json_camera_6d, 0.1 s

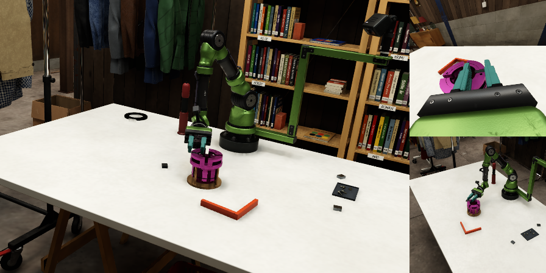R -29 40 1481, -6 45 -89, -99 -11 1, 32. Camera 633, 9 -94 -32
{"arm": {"position": [-0.029, 0.040, 1.481], "rotation": [0.091, -0.888, -0.451, -0.994, -0.107, 0.009], "gripper": 0.032}}

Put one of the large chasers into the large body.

{"arm": {"position": [-0.031, 0.038, 1.481], "rotation": [0.091, -0.886, -0.454, -0.994, -0.106, 0.007], "gripper": 0.031}}
